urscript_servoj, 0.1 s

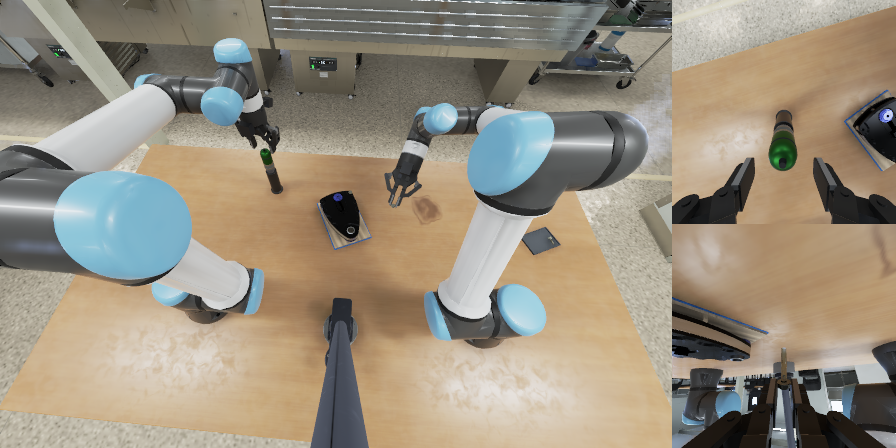R joints 7 23 100 71 69 19, 411 -155 123, -77 27 -58, -36 -93 4, 13. L joints 0 -4 110 106 90 165, 506 290 240, 1 0 -100, -26 -97 -1, 60. Camera -95 5 846, 48 4 -88, 8 -100 0
servoj([0.1233, 0.4021, 1.7450, 1.2396, 1.2033, 0.3305]) # right
rq_move(215) # right
servoj([-0.0057, -0.0781, 1.9257, 1.8520, 1.5728, 2.8735]) # left
rq_move(75) # left

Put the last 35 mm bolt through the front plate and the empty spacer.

servoj([0.2013, 0.5147, 1.6077, 1.1214, 1.1310, 0.3020]) # right
rq_move(254) # right
servoj([-0.0069, -0.0781, 1.9259, 1.8517, 1.5710, 2.8723]) # left
